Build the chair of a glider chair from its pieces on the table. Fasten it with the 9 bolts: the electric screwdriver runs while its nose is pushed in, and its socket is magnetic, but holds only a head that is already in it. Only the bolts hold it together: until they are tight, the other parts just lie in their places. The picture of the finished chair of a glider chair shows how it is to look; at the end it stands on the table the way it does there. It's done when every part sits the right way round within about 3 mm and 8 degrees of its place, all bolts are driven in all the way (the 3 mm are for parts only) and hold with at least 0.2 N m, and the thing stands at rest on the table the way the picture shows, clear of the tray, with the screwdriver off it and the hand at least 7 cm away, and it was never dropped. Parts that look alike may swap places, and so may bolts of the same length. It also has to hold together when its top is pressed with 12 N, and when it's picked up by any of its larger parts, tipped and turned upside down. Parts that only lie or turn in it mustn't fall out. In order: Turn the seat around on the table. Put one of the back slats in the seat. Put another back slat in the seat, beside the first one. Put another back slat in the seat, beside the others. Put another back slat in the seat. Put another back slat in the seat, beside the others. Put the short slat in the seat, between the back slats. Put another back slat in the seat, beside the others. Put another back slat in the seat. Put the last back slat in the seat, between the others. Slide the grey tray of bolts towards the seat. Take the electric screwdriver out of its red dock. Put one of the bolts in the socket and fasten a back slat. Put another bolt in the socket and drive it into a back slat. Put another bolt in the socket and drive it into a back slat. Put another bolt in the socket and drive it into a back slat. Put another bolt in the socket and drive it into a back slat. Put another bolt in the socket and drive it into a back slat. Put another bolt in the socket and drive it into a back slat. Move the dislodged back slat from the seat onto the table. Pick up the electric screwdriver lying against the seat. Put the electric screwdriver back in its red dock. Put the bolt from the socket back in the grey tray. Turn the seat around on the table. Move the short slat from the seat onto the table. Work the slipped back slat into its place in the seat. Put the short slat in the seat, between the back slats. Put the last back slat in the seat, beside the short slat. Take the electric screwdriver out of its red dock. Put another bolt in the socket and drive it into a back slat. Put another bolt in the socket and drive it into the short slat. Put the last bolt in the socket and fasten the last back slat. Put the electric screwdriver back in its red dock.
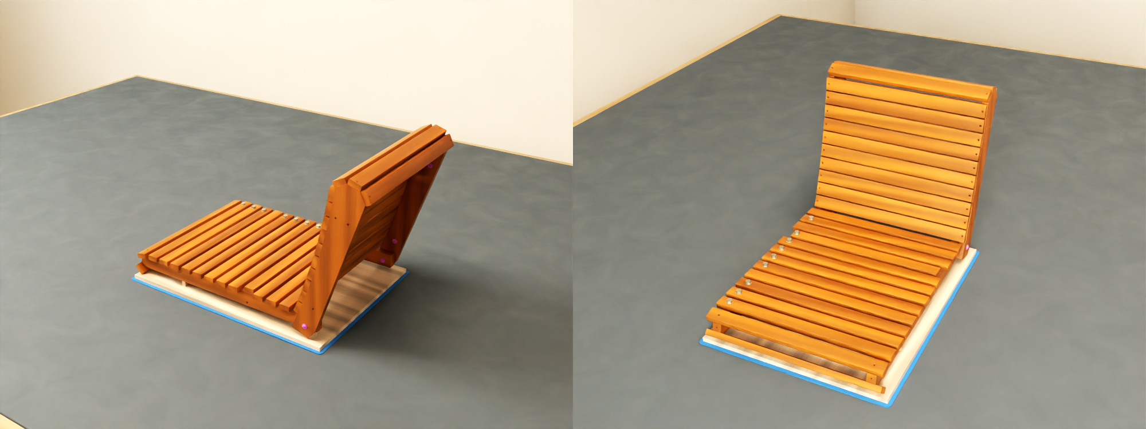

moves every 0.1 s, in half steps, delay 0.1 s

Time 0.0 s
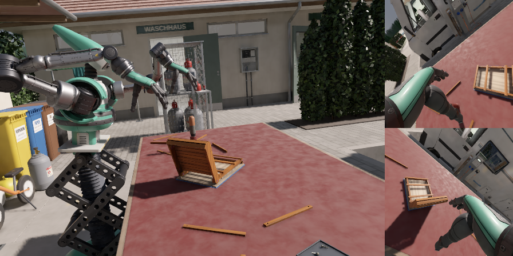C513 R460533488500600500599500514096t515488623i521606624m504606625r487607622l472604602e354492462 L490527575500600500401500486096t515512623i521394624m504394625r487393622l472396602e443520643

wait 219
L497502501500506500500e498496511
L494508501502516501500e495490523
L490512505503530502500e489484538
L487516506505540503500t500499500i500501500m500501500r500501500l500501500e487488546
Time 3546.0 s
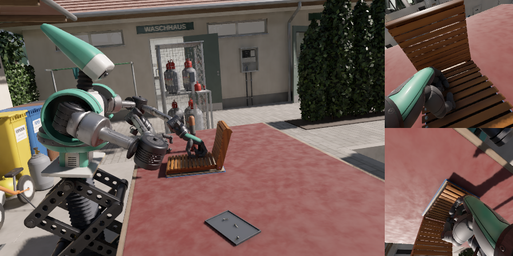C513 R473586536596528502472593525013t518527607i517567608m506543574r490540566l479539559e462567457 L499612559499593462400497495005t517467607i518438608m506456574r490460566l479461560e419548638

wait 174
L500492500
L500476500
L502456501
L500440507502498501500
L501426517502496501500e492464512
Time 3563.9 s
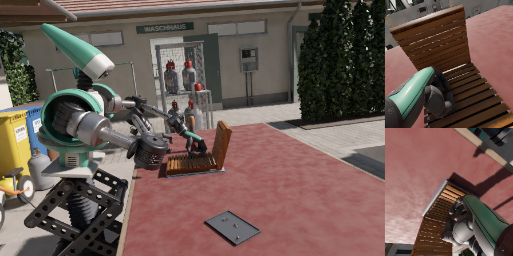C513 R473586536596528502472593525013t518527607i517567608m506543574r490540566l479539559e462567457 L499608559499593462400497495005t517467607i518438608m506456574r490460566l479461560e418547639

Re504496501 L501412527501492503500
L505406539499490504500
L508404550497488508500
L507412562493486510500
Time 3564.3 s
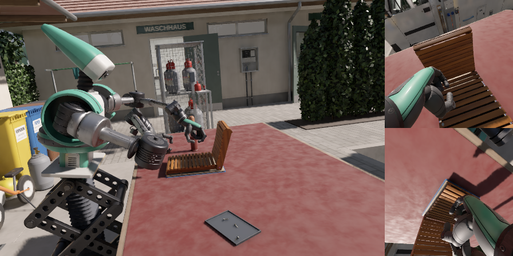C513 R473586536596528502472593525013t518527607i517567608m506543574r490540566l479539559e462566457 L500592564500593463401496490005t517467607i518438608m506456574r490460566l479461560e415540641

L509416570491486511500
L509424578487486513500
L512430584480488513500
L511438589471490515500
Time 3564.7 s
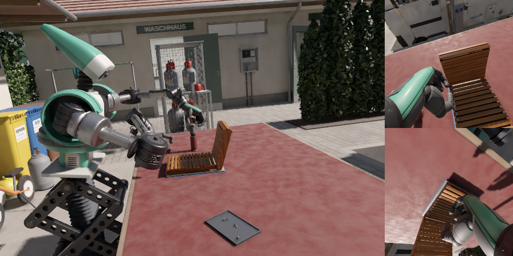C513 R473586536596528502472593525013t518527607i517567608m506543574r490540566l479539559e462566457 L501573580496589455403486480005t517467607i518438608m506456574r490460566l479461560e408534645

L512444594465492513500
L513454601457494510500
L512464606452496504500
L512476606445498500500e481508504
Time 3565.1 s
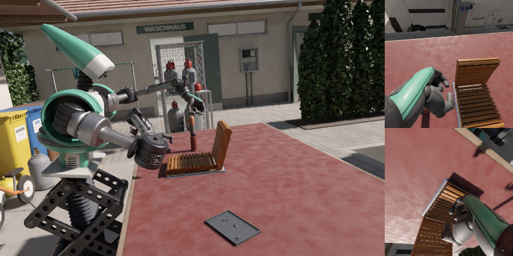C513 R473586536596528502472593525013t518527607i517567608m506543574r490540566l479539559e462566457 L504563595492577437406474480005t517467607i518438608m506456574r490460566l479461560e403534646

L513488604441500492500
L513500601439500484500
L510516595442496476500
L509526585445494471500
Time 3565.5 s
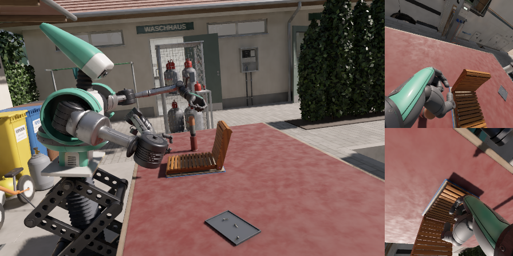C513 R473586536596528502472593525013t518527607i517567608m506543574r490540566l479539559e462565456 L506559615495548412404472490005t517467607i518438608m506456574r490460566l479461560e401537647

L507536574450492470500e514560490
L504546560458490470500
L502556544465490473500
L499556528472490477500
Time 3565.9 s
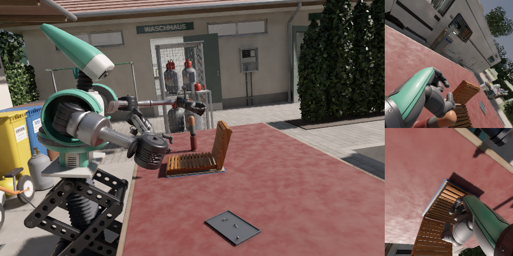C513 R473586536596528502472593525013t518527607i517567608m506543574r490540566l479539559e462566457 L508565632508512401401491491005t517467607i518438608m506456574r490460566l479461560e404551644

L492558512481492485500
L492544497491496492500
L492522483
L494506480
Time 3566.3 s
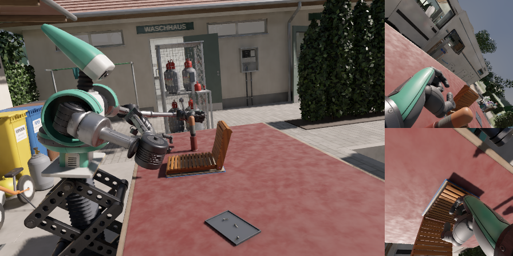C513 R473586536596528502472593525013t518527607i517567608m506543574r490540566l479539559e462566457 L507574635513500401401500487005t517467607i518438608m506456574r490460566l479461560e404560641

L494498487
L499498494
hold
hold
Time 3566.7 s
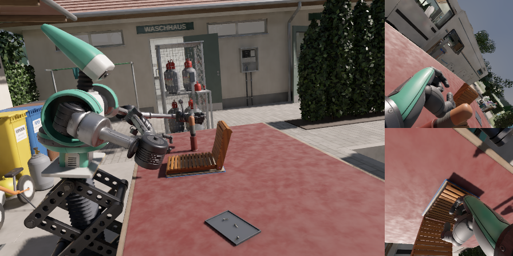C513 R473586536596528502472593525013t518527607i517567608m506543574r490540566l479539559e462566457 L507575632513500401401500487005t517467607i518438608m506456574r490460566l479461560e402561641

hold
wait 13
Lt506498501i500498500m500500501
Lt524488502i500495499m499499508r500499505l500500501
Lt541472496i503487499m498486522r499494517l498498509
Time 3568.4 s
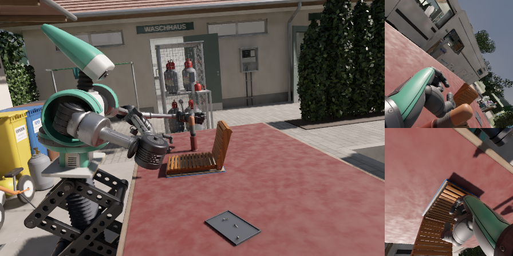C513 R473586536596528502472593525013t518527607i517567608m506543574r490540566l479539559e462566457 L507575632513500401401500487005t518467607i518438608m506456574r490460566l479461560e402561641

Lt543456483i504487498m498473531r497479530l495490520
Lt526448470i503489498m499468526r497468532l491477527
Lt506460473i503492498m500477514r498470522l489477521
Lt496478485m501486506l492483510
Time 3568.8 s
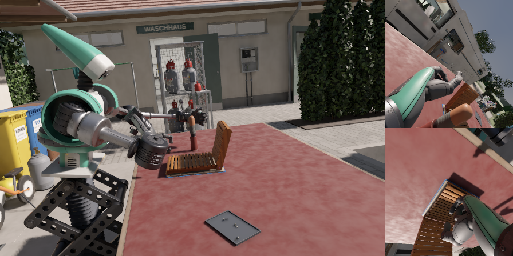C513 R473586536596528502472593525013t518527607i517567608m506543574r490540566l479539559e462566457 L507575632512500401401500488000t569426595i521424606m504433605r487442596l475452580e402561641

Lt495493496m500491502r500491503l499491503
Lr500496501l499495501
Ll500496501
hold
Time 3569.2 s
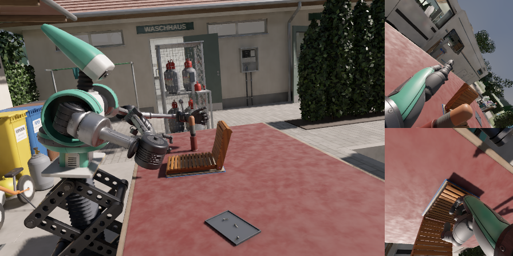C513 R473586536596528502472593525013t518527607i517567608m506543574r490540566l479539559e462566457 L507575632512500401401500488000t565405580i523419605m505417611r487423606l469434591e402561641

Ll500499500
L498500499
L493500481
L484500459498498499500
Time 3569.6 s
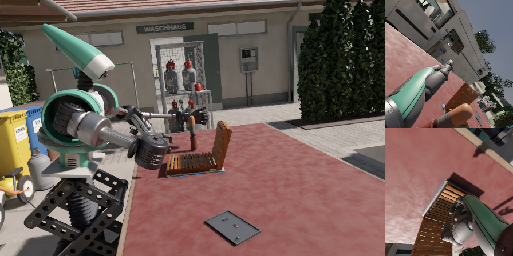C513 R473586536596528502472593525013t518527607i517567608m506543574r490540566l479539559e462566457 L507575632513500401401500487000t565405580i523419605m505416611r487422606l468431591e402561641

L477500437
L472500426
L473500428e450514500
L475500436e458520494
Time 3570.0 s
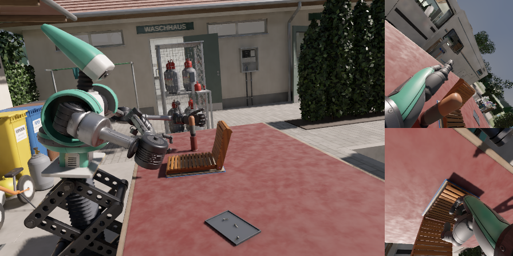C513 R473586536596528502472593525013t518527607i517567608m506543574r490540566l479539559e462566457 L502575619513500401401500487000t565405580i523419605m505416611r487422606l468431591e393563643

L481498449e469522492
L483500460e477520492
L484500473
L482498484e481508497
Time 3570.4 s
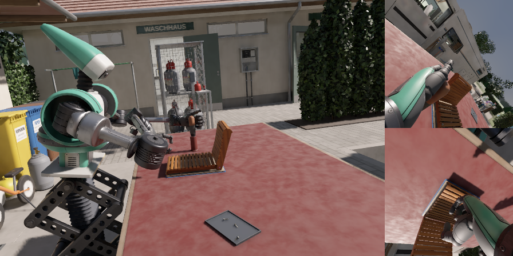C513 R473586536596528502472593525013t518527607i517567608m506543574r490540566l479539559e462566457 L498575609514500401401500486000t565405580i523419605m505416611r487422606l468431591e386567642

L478498493
L475500498e478506497
L482500502
hold
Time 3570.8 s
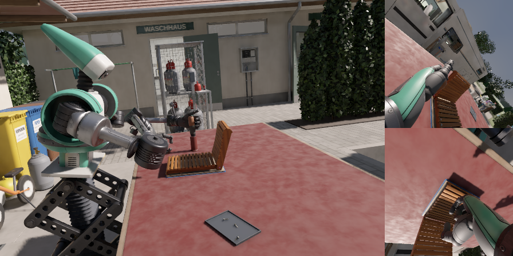C513 R473586536596528502472593525013t518527607i517567608m506543574r490540566l479539559e462566457 L494575608514500401401500486000t565405580i523419605m505416611r487422606l468431591e381567641

hold
Li500507497m500507497r500506497l501505497
Li499513493m500514492r501513492l502511493
Li499513493m500514492r501513492
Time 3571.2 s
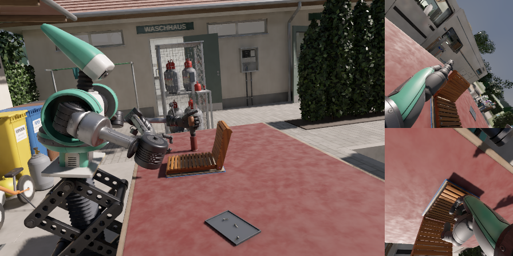C513 R473586536596528502472593525013t518527607i517567608m506543574r490540566l479539559e462566457 L494575608513499401401500487000t565405580i523426602m505423607r487428603l469436588e380568641

Li499512492m500513491r501512491l499498502
L499498502i500510491m500511490r500510490
Li500508490m500510489r500509490
Li500507490m501508489r500507489
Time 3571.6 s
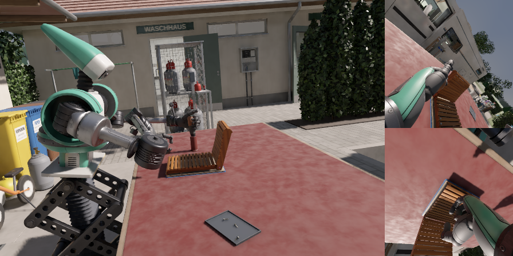C513 R473586536596528502472593525013t518527607i517567608m506543574r490540566l479539559e462566457 L494575608513499401401501487000t565405580i522439592m504437596r488441592l469435590e381568641

Li500506490m501506489
Li500501500m500507488r500499502
Lm500507488
Li500501499m500500499r500501499l501504497
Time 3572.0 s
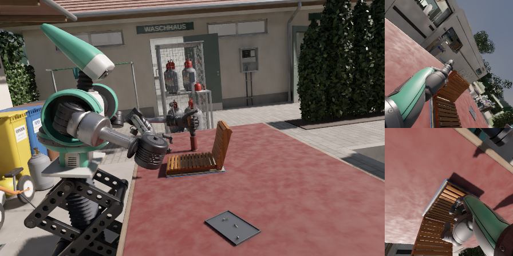C513 R473586536596528502472593525013t518527607i517567608m506543574r490540566l479539559e462566457 L494575608513499401401500487000t565405579i522444585m505445585r488445587l468434590e381568641

Li500501498m500501499r500501498
L498500503502500501500m500501498r500502498l501504497
Li500502497m500501497r500502497l501504498
Lm500501497l500504498
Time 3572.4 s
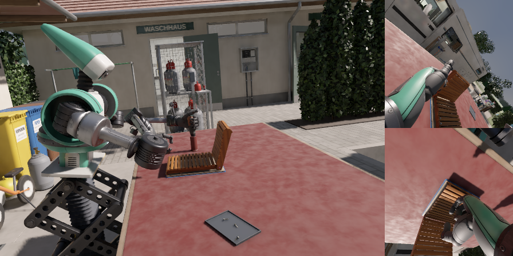C513 R473586536596528502472593525013t518527607i517567608m506543574r490540566l479539559e462566457 L494575608513500401401500487000t565405579i522444585m505446585r488445587l469438587e381568641

Lm500501497r500502497l500503498
Li500502497l500503498
Lm500501497
Lm500501497r500502498
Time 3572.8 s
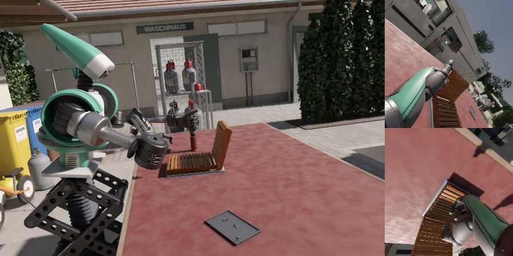C513 R473586536596528502472593525013t518527607i517567608m506543574r490540566l479539559e462566457 L494575608512499401401501488000t565405579i522446584m505447584r488447585l469440586e381568641

Lm500501497
hold
Li500502497m500501497r500502497
hold
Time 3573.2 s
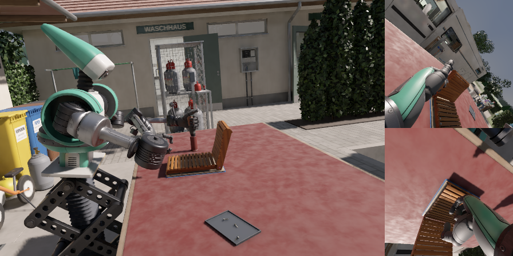C513 R473586536596528502472593525013t518527607i517567608m506543574r490540566l479539559e462566457 L494575608512499401401501488000t565405579i522446583m505447584r488448585l469441586e381568641

hold
L502500501m500501497
L509498494e505508496
L513494492m500501497
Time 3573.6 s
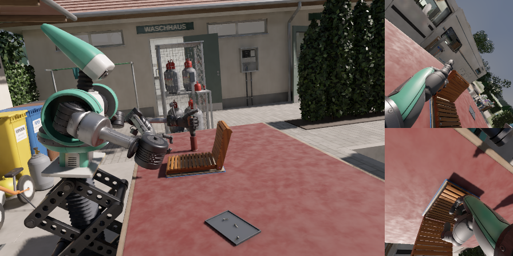C513 R473586536596528502472593525013t518527607i517567608m506543574r490540566l479539559e462566457 L495575607513499401401501487000t566405579i522447583m505448584r488449584l469442585e382569641

L509490494m500501497r500501498e503508495
L502478497i500501497m500501497r500501498l500501499
L499464497m500501497e496502499
L498444499m500501497r500501498e497502501
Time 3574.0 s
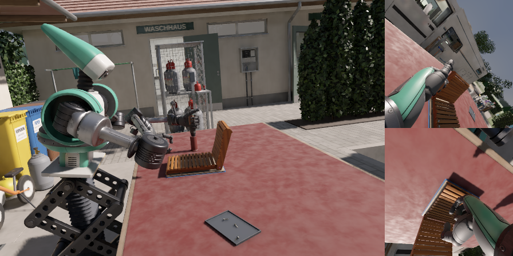C513 R473586536596528502472593525013t518527607i517567608m506543574r490540566l479539559e462566457 L496572607513499401401500487000t566405579i522448583m505449583r488450583l469442584e382570640

L498428499i500501497m500501497r500501498l501501499e498502499
L500418500e503498499
L500418500m500501497r500501497e508502498
L500430500i500501497l500501499
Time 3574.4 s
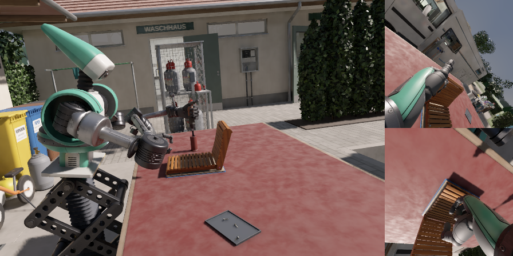C513 R473586536596528502472593525013t518527607i517567608m506543574r490540566l479539559e462566457 L496558607513500401401500487000t566405579i522448583m505450582r488451583l470443583e382570640

L499444502r500501497
L498460499m500501497l500501499
L498480499i500501497r500501497l500501499
hold
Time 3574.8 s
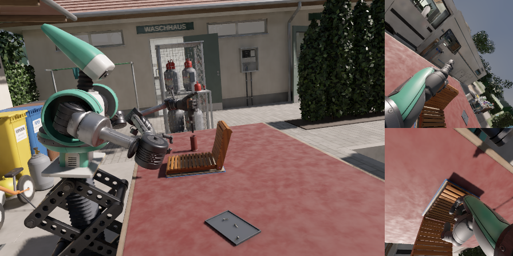C513 R473586536596528502472593525013t518527607i517567608m506543574r490540566l479539559e462566457 L496549607513500401401500487000t566405579i522448582m505451582r488452582l470444582e383568641

Lm500501496l500501499
Li500501497r500501497
Ll500501499
hold
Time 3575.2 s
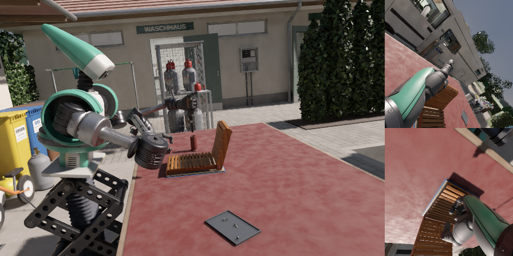C513 R473586536596528502472593525013t518527607i517567608m506543574r490540566l479539559e462566457 L496548607513499401401500487000t566405579i522449582m505452582r488453581l470445582e383568641

Li500501497m500501496r500501497l500501499
hold
Ll500501499
Lr500501497
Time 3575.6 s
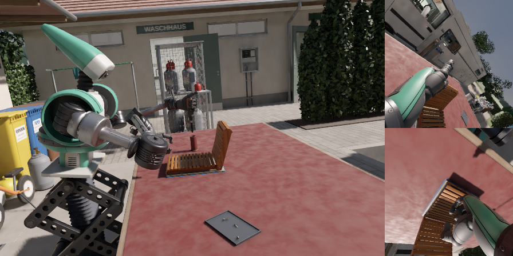C513 R473586536596528502472593525013t518527607i517567608m506543574r490540566l479539559e462566457 L496548607513499401401500487000t566405579i522450582m505452581r488454581l470446581e383568641

Lm500501496l500501499
hold
Lr500501497
Li500501496
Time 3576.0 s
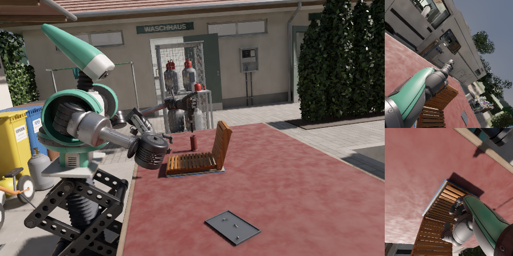C513 R473586536596528502472593525013t518527607i517567608m506543574r490540566l479539559e462566457 L496548607513499401401500487000t566405579i522450582m505453581r488454580l470446581e383568641

Ll500501499
Lr500501497
hold
hold
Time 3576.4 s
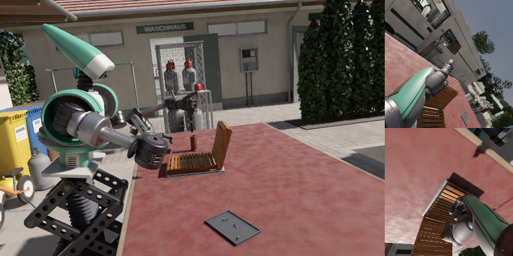C513 R473586536596528502472593525013t518527607i517567608m506543574r490540566l479539559e462566457 L496548607513499401401500487000t566405579i522450582m505453581r488455580l470447581e383568641

Lm500501496
Lr500501497
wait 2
Li500501496l501501499
hold
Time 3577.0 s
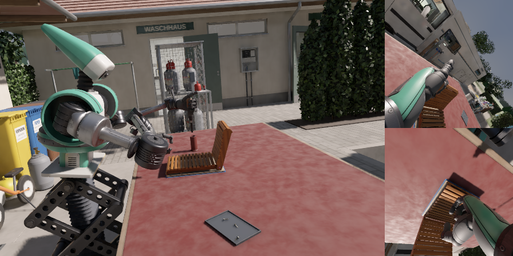C513 R473586536596528502472593525013t518527607i517567608m506543574r490540566l479539559e462566457 L496548607513499401401500487000t566405579i522450582m505454581r488455580l470447581e383568641

hold
Lr500501497l500501499
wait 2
Ll500501499
hold
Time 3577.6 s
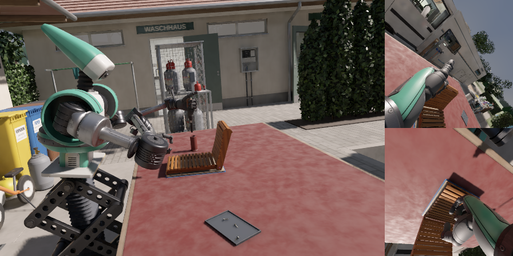C513 R473586536596528502472593525013t518527607i517567608m506543574r490540566l479539559e462566457 L496548607513499401401500487000t567405579i522451581m505454581r488456580l471448580e383568641

hold
hold
Li500501496l500501499
hold
Lr500501497
Lm500500496
hold
hold
hold
Ll500501499
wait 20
R503500492502504501500 L498494499
